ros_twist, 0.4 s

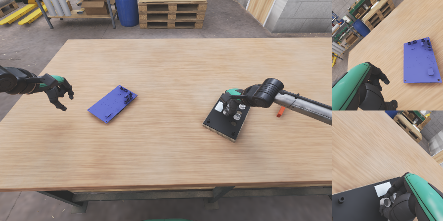R 544 -260 33, 0 0 -100, 100 7 0, 7, tips 15 31 124, 15 62 125, 7 44 65, -10 42 57, -22 42 52. L 529 340 114, 0 -1 -100, -100 9 0, 24, tips 15 -20 125, 15 -74 125, 6 -43 74, -10 -40 66, -21 -39 60. Base. Head -1 42. Camera 143 -2 517, 64 -2 -77, -2 -100 0

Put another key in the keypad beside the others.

right_twist: {linear: {x: 0.000, y: 0.000, z: 0.000}, angular: {x: 0.00, y: 0.00, z: 0.00}}
right_gripper: {position: 0.010}
right_thumb: {thumb_x: -0.003, thumb_y: -0.022, thumb_z: 0.003}
right_index: {index_x: -0.003, index_y: 0.024, index_z: 0.005}
right_middle: {middle_x: 0.000, middle_y: 0.000, middle_z: 0.000}
right_ring: {ring_x: 0.000, ring_y: 0.000, ring_z: 0.000}
right_little: {little_x: 0.000, little_y: 0.000, little_z: 0.000}
left_twist: {linear: {x: 0.000, y: 0.000, z: 0.000}, angular: {x: 0.00, y: 0.00, z: 0.00}}
left_gripper: {position: 0.024}
left_thumb: {thumb_x: 0.000, thumb_y: 0.000, thumb_z: 0.000}
left_index: {index_x: 0.000, index_y: 0.000, index_z: 0.000}
left_middle: {middle_x: 0.000, middle_y: 0.000, middle_z: 0.000}
left_ring: {ring_x: 0.000, ring_y: 0.000, ring_z: 0.000}
left_little: {little_x: 0.000, little_y: 0.000, little_z: 0.000}
cmd_vel: {linear: {x: 0.000, y: 0.000}, angular: {z: 0.000}}
head: {pan: 0.00, tilt: 0.00}
